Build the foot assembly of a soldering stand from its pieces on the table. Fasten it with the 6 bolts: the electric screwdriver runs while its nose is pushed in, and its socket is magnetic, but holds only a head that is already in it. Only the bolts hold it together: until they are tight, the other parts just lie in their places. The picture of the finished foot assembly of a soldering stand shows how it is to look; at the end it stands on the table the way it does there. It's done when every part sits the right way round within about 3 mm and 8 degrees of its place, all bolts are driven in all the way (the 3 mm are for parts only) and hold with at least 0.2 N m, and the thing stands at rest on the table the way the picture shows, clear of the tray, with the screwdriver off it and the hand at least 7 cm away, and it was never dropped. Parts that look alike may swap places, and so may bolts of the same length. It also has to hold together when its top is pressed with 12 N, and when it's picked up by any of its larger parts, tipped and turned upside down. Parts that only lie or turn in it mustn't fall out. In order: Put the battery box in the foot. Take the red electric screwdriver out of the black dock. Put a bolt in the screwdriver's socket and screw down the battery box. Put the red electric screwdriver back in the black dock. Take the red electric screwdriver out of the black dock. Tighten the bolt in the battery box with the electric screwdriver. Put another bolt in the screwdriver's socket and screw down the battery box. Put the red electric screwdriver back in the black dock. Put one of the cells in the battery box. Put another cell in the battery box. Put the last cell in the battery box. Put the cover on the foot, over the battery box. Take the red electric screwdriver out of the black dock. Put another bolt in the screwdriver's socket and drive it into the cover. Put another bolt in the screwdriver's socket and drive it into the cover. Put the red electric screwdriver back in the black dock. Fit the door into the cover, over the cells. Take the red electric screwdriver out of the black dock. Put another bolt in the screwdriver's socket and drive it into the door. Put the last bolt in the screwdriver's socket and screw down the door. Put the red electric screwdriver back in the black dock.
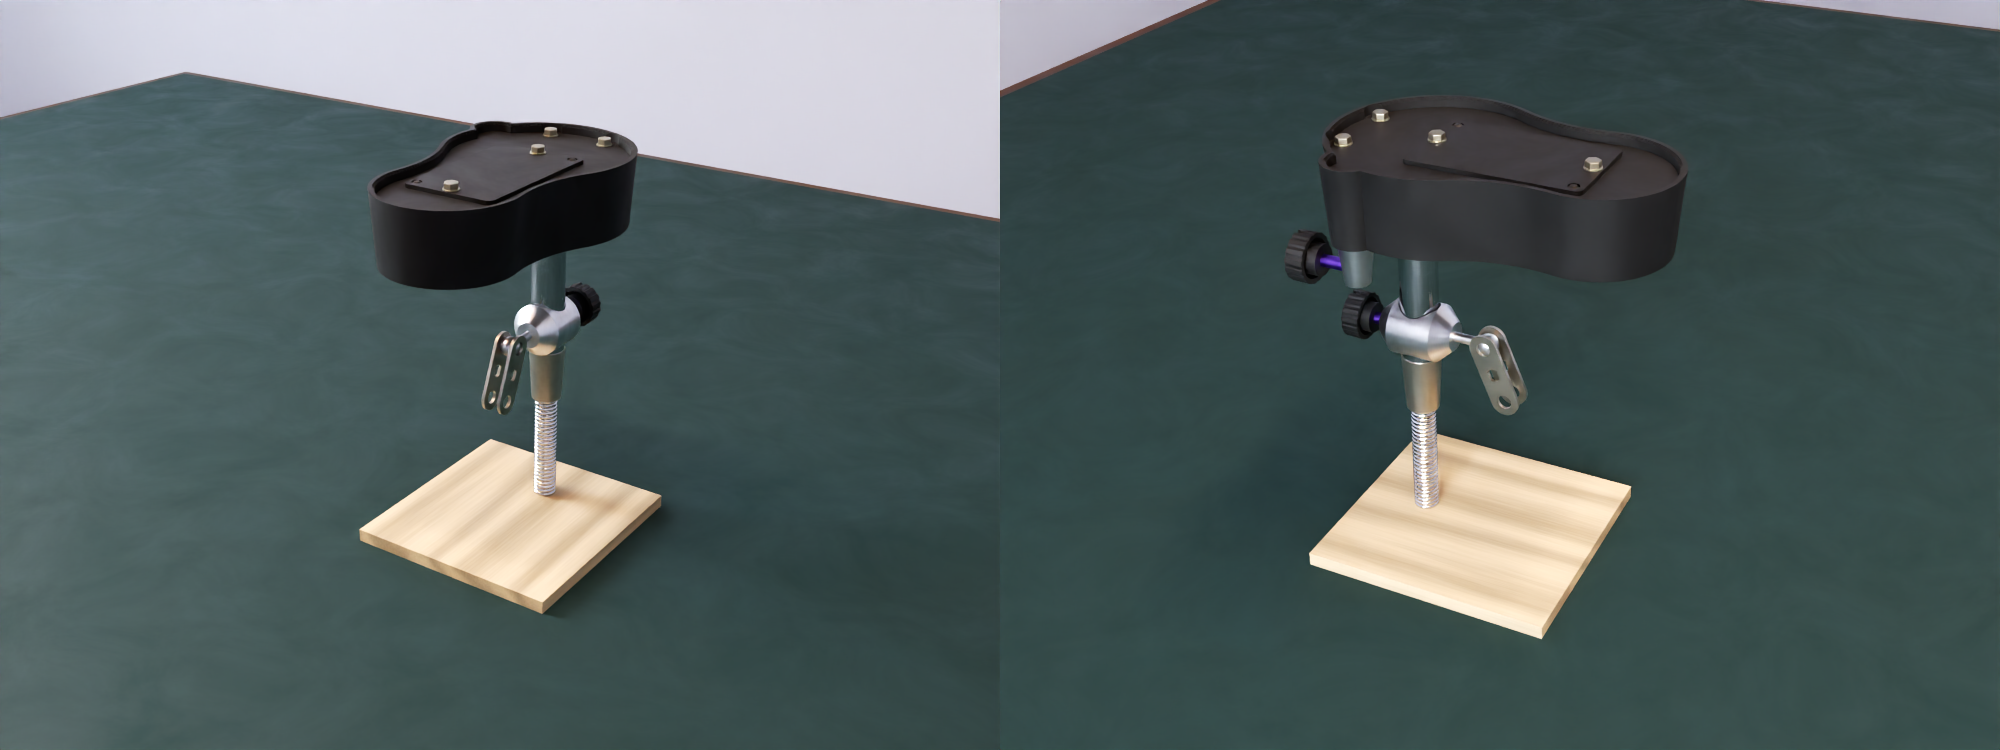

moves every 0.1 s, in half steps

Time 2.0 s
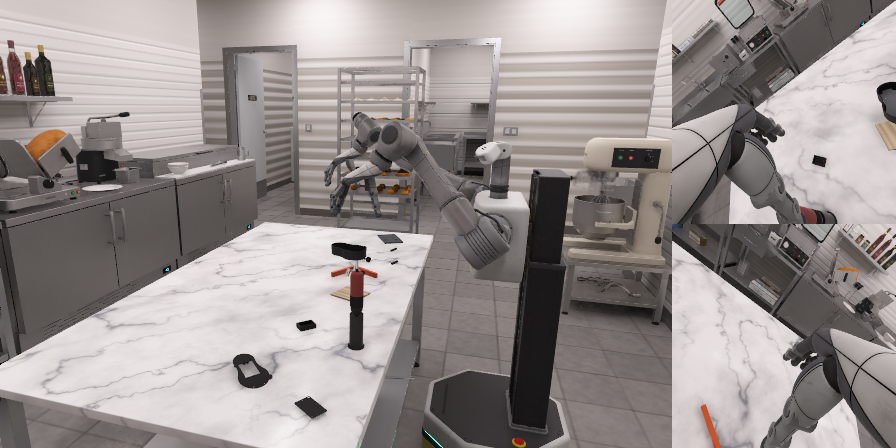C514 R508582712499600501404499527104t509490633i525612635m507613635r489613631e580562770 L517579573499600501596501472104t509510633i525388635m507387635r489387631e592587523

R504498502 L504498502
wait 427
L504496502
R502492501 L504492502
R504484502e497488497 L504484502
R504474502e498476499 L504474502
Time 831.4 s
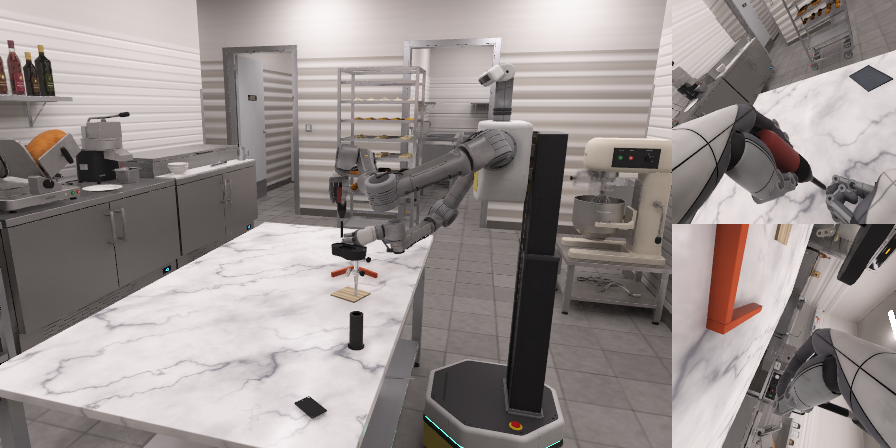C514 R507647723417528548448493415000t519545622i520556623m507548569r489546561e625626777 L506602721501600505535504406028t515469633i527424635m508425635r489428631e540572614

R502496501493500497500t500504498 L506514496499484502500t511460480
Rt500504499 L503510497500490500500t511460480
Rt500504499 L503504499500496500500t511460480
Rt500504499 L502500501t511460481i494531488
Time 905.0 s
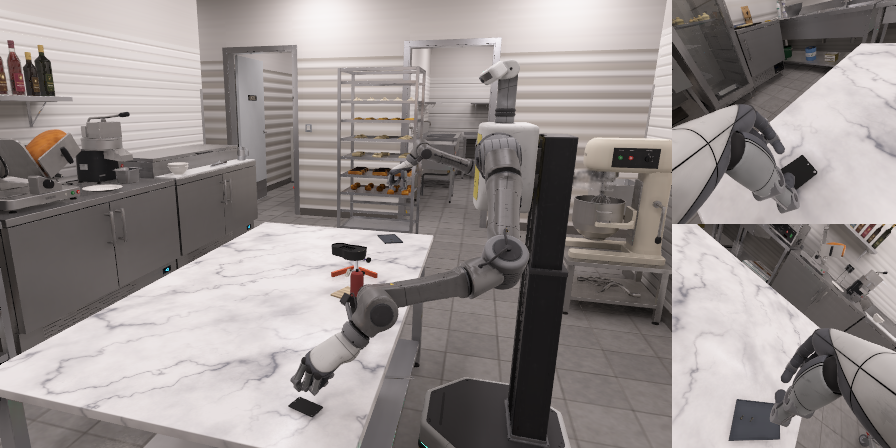C514 R575606810499600501402499521003t517537622i519565623m507547580r489543572e681582792 L490657481473592529575501566017t516473622i518426624m507453580r489457571e602597517

hold
L502498501
hold
hold
hold
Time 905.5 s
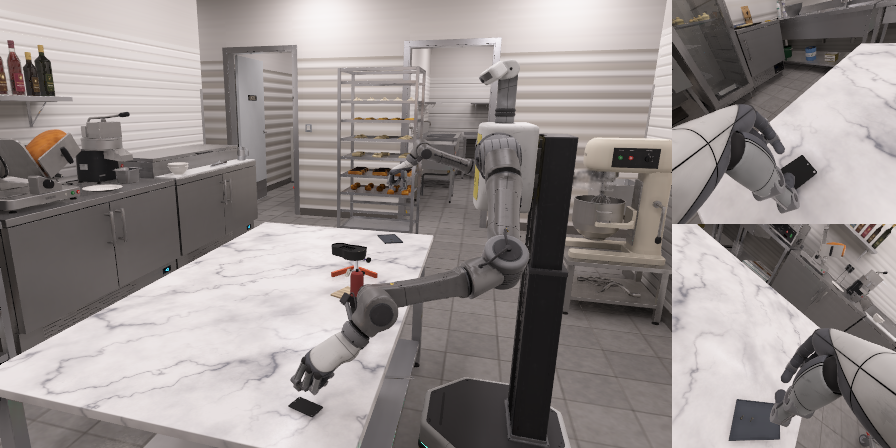C514 R574606810499600501402499521003t517537622i519565623m507547580r489543572e681582793 L490657482473592529575501566017t516473622i518426624m507453580r489457571e603597517

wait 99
L505500498500496500500t500503500i500498500
L511500496502492501500
L517506492503486503500i499498500
L521514488504478506500t499504500i499496500
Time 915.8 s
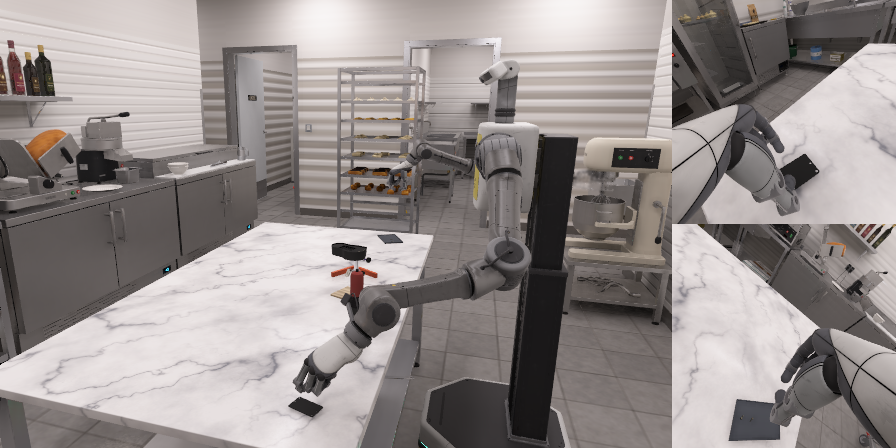C514 R574606810499600501402499521003t517537622i519565623m507547580r489543572e681582793 L491658481470591529571501570021t515475622i517424624m507453580r489457571e604599518

L523522484504474506500t499503500i499497500
L521526488504472506500t499504500i499496500
L515524491504476506500
L509516495503484503500
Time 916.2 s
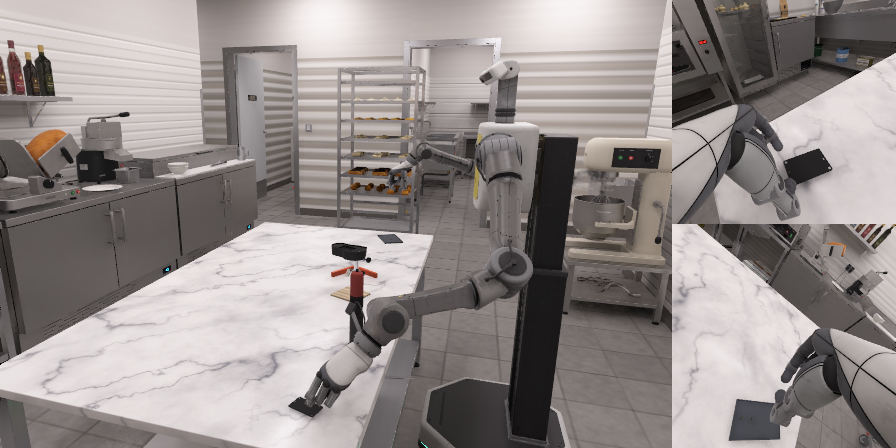C514 R575606810499600501402499521003t517537622i519565623m507547580r489543572e681582793 L495663478461589525557501582027t515479622i516419624m507453580r489457571e607607524

L505508498501492503500
hold
hold
L503500499
